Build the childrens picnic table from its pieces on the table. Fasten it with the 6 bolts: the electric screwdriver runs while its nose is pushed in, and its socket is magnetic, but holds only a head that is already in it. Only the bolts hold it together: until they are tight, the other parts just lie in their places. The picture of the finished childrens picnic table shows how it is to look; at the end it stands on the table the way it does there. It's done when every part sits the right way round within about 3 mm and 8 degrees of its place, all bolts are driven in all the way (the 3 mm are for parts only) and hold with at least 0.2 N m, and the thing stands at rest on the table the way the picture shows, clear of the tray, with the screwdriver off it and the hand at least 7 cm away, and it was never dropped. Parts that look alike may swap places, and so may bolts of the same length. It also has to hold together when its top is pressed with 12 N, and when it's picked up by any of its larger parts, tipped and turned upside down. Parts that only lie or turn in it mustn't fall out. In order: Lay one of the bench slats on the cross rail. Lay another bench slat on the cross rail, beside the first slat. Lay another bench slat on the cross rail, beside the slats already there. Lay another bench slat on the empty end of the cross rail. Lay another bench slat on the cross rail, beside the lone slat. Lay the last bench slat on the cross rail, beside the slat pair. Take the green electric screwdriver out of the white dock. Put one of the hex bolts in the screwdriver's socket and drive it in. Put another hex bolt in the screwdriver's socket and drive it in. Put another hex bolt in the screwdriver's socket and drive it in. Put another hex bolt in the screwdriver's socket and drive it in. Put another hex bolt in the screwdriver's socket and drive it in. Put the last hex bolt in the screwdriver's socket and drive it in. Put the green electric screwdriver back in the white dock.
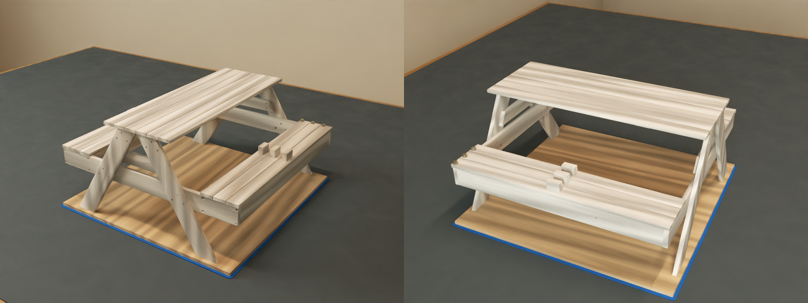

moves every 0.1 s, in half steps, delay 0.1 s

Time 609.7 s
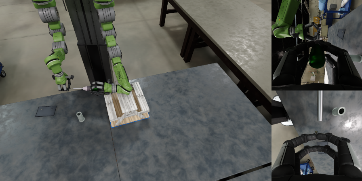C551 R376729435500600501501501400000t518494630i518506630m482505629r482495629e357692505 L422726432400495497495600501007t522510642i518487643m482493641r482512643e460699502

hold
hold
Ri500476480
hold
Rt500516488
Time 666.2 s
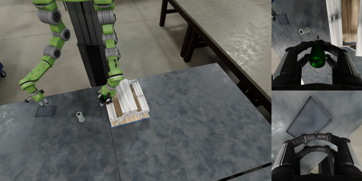C551 R318774432504600503429500570000t518493630i518506630m482505629r482495629e341699502 L448723406454589495589546501007t522511642i518487643m482494641r482511642e460688482

R532474504499560502500 L479502542500500553500
R532476504500562500500 L480502543500500550500
R532476501500562500500 L480504543500502550500
R532476501500562500500 L479506542500502550500
R532474501500560500500 L478508543500502550500e504532528
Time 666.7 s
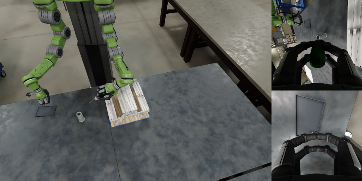C551 R327768432504600500476500597000t518493630i518506630m482505629r482495629e344701506 L442724416421561495561579501007t522511642i518487643m482494641r482511642e464694492

R532474501500560500500e510496507 L474506545500500550500
R530474503500562500500 L468506546500500550500
R530474503500562500500 L462502544500500550500
R529478504500562500500 L453508542501502548500
R529474502500562500500 L445506536501502546500
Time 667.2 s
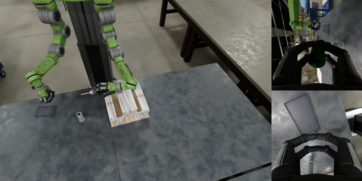C551 R335761432503600498530501595000t518494630i518506630m482505629r482495629e346701509 L434725427402521495521598501007t522511642i518487643m482494641r482511642e463700500

R530474503500562500500 L443504522500502533500
R530474503501562498500 L448502509500500520500
R532476504501560498500 L466496502
R530476503502560501500 L486498502500500503500
R533476502502562501500
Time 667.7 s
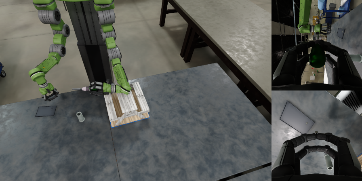C551 R342755432502600497576501566000t518494630i518506630m482505629r482495629e348701510 L421726431400496496496600501007t522511642i518487643m482494641r482511642e459705504

R533474502500562500500
R533474502501562498500 L500498503
R532476504501562498500
R530474503501562498500
R530474503500560500500i500476480
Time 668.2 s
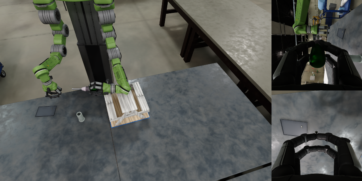C551 R351749432500600497599501516000t518494630i518506630m482505629r482495629e350702509 L421726431400496496496600501007t522511642i518487643m482494641r482511642e459705504

R530472503500560500500
R532472504501562498500
R532472504501562498500
R532474501503562500500e510486487
R532474501501560498500e508478489 Le501504498
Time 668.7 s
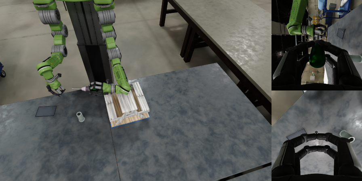C551 R359742433499600498593500462000t518494630i518506630m482505629r482495629e352702508 L421726431400496496496600501007t522511642i518487643m482494641r482511642e459705504

R532474501501560498500e509474492
R534476505501562498500e509474494
R533472502500562500500e509472494 Le501502498
R530476503500560500500
R528476503500560497500e509486492
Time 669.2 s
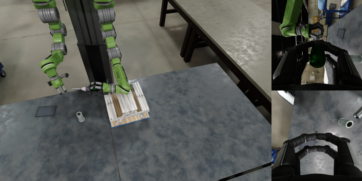C551 R367736433499600500560501420000t518494630i518506630m482505629r482495629e355695506 L421726431400496496496600501007t522511642i518487643m482494641r482511642e459705503

R528472503500560497500
R528474503501560498500t500516488
R525480504500552500500e509488492
R520482503500542500500 Le500506500
R512488504498526499500
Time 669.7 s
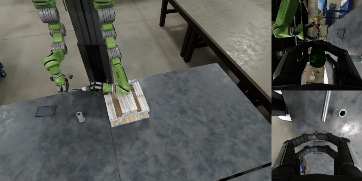C551 R374730433500600500512501401000t518494630i518506631m482505629r482495629e357692504 L421726431400496496496600501007t522511642i518487643m482494641r482511642e459705504

hold
hold
hold
hold
hold
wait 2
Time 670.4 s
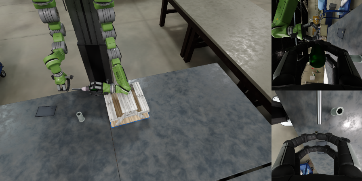C551 R376728433500600500501500400000t518494630i518506631m482505629r482495629e357692504 L421726431400496496496600501007t522511642i518487643m482494641r482511642e459706504

hold
hold
Rt500515488i500476479
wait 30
Rt500515489
Rt500514489i500477480m500479484r500521484
Rt500514490r500520485
Ri500478481m500480485
Rt500513490
hold
Rm500480486r500519486
Rt500513491i500478482
hold
Rm500481486 L495496506
L487498510
L480498513
L477500510
L484498505
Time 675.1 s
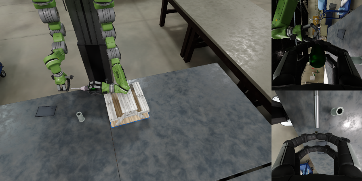C551 R376728433500600500501500400000t518494630i518506631m482505629r482495629e357692504 L419726433400496496496600501007t522511642i518487643m482494641r482511642e457706506

L489498504
L493498502
hold
L496498502512500501500
L496496502527500500500
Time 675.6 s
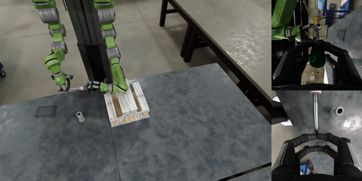C551 R376728433500600500501500400000t518494630i518506631m482505629r482495629e357692504 L416726433400496496496600502007t522511642i518487643m482494641r482511642e456707507

L496496502537500500500
L499498502537500500500
L499500502539500502500
L499500502539500502500
L499498502540500500500
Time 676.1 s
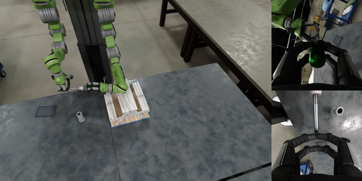C551 R376728433500600500501500400000t518494630i518506631m482505629r482495629e357692504 L416726433400497495496594533007t522511642i518487643m482494641r482511642e456706507

Rt500511493i500481484m500483489r500517489 L499498502538500499500
Rt500508494i500484487m500486491r500513491 L498498503538500499500
Rt500508495m500487492r500513492 L499498504539500502500
Rm500486491 L499498504539500502500
Rt500509494i500483486r500514490 L499496502539500502500
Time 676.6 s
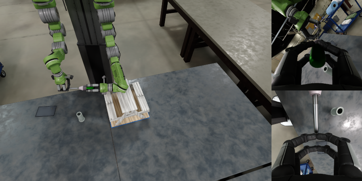C551 R376728433500600500501500400000t518494630i518506631m482505629r482495629e357692504 L416726433400499494496577564007t522511642i518487643m482494641r482511642e456704507

Rm500485490r500515490 L499496502540500500500
Rt500506496i500486489m500489493r500511493 L498498499538500499500
Rt500504498i500490492m500493496r500507496 L500500500537500500500
Rt500503498 L499500502539500502500
Rt500504498 L499498502539500502500
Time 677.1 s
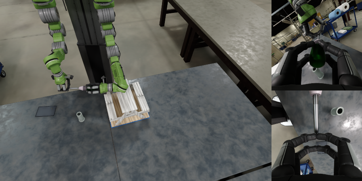C551 R376728433500600500501500400000t518494630i518506630m482506630r482495629e357692504 L416727433400501494496551586007t522511642i518487643m482494641r482511642e456703507

Ri500489491m500491494r500508495 L500498503537500500500
Ri500491493m500493496r500507496 L500498503537498500500
Rt500502500i500494495m500496498r500504498 L499498504540498500500
L499498504540500500500
Rt500502499i500492494m500494497r500505498 L499498502537500500500
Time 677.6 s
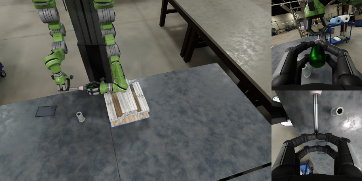C551 R376728433500600500501500400000t518494630i518506630m482506630r482494630e357692504 L416727433400503494495518598007t522511642i518487643m482494641r482511642e456701507

Rt500503499i500491493r500506497 L500498500537500500500
Rt500503498m500493496r500507496 L500498500539500502500
Rt500504498i500490492m500492495 L499498502527500500500
Ri500489492m500491495r500508495 L500498503513500500500
Rt500505497i500488491m500490494r500509494
